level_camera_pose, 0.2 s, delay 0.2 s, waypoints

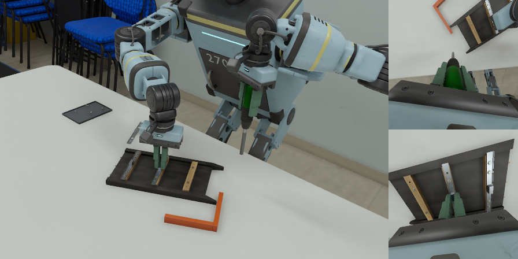R -43 661 939, 0 100 0, -98 0 19, 7. L 172 450 906, 0 100 0, -53 0 85, 31. Base. Camera 1461, 4 50 87, 100 -8 0
R489665485500600500402500519007 L543612477500600500447500585031 B500500500

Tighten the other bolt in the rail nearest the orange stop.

R489665484500600500402500520008 L543612477500600499447501585000
